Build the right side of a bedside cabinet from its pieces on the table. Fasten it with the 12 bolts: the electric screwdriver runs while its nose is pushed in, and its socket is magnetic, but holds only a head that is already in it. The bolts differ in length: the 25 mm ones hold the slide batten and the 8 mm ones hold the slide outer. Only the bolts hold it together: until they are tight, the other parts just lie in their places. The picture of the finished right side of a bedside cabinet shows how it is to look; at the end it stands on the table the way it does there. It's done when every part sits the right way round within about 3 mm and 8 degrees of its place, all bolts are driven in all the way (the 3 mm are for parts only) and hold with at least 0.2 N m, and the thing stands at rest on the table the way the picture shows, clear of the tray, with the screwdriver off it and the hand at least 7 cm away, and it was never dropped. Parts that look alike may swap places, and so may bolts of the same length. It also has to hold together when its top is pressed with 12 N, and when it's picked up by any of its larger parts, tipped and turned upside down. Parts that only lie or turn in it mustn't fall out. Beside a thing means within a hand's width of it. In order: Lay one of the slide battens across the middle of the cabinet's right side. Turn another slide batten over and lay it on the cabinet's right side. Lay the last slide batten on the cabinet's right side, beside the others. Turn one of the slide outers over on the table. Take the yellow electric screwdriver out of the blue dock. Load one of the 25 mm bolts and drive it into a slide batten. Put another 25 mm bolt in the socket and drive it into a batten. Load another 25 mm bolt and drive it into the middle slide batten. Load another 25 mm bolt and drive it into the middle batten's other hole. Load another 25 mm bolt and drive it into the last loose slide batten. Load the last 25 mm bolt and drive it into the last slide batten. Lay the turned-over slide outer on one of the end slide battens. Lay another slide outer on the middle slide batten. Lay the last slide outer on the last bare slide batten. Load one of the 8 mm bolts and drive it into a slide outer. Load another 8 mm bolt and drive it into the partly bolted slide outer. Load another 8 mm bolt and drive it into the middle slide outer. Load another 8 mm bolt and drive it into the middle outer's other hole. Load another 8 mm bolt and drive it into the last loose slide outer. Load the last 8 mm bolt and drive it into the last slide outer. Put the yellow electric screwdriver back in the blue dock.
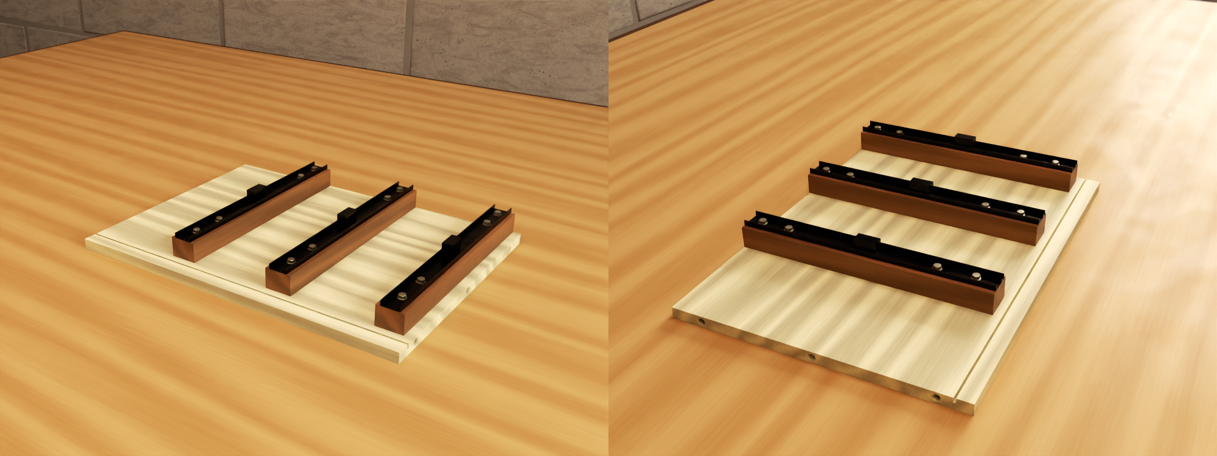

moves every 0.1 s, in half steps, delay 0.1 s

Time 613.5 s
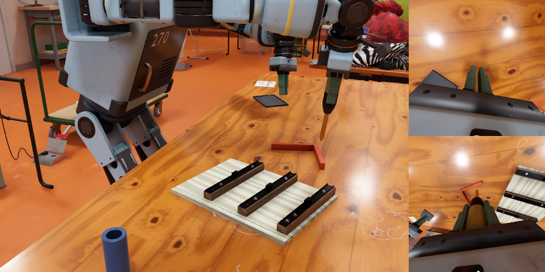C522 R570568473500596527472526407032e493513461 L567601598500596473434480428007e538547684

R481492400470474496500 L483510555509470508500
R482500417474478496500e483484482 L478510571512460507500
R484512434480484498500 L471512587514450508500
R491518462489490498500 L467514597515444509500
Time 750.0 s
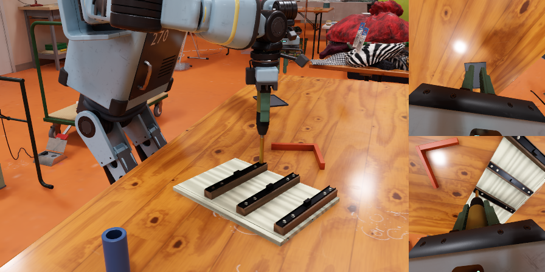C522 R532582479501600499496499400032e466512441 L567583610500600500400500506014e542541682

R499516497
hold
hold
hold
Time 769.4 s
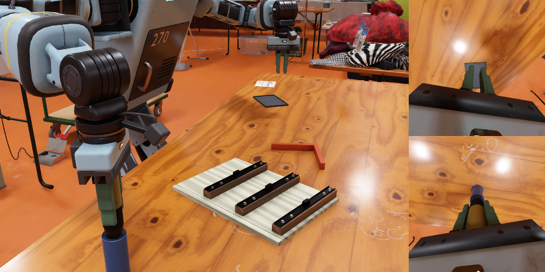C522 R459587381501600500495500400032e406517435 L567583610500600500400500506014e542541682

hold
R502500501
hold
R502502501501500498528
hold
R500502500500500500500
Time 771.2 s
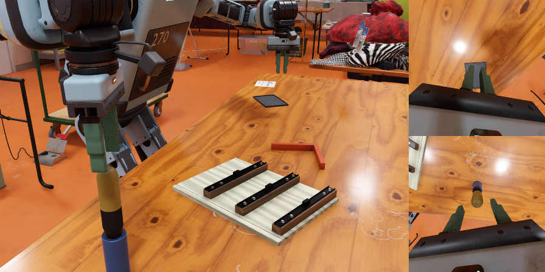C522 R459560381501600500495500400060e405514436 L567583610500600500400500506014e542541682

R500484500
hold
hold
hold
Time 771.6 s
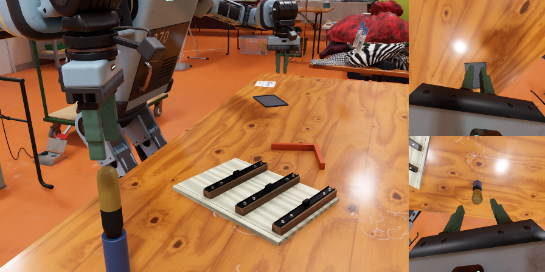C522 R459558381501600500495500400060e405514436 L567583610500600500400500506014e542541682

hold
hold
hold
hold
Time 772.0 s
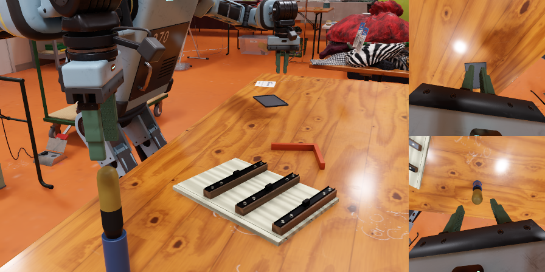C522 R459558381501600500495500400060e405514436 L567583610500600500400500506014e542541682

hold
hold
hold
hold
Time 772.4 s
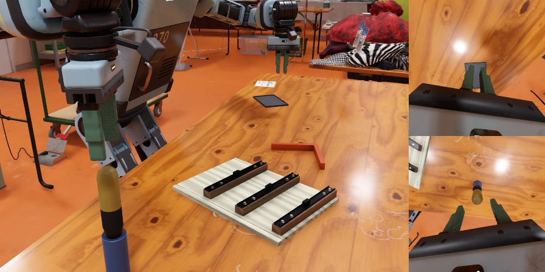C522 R459558381501600500495500400060e405514436 L567583610500600500400500506014e542541682

done
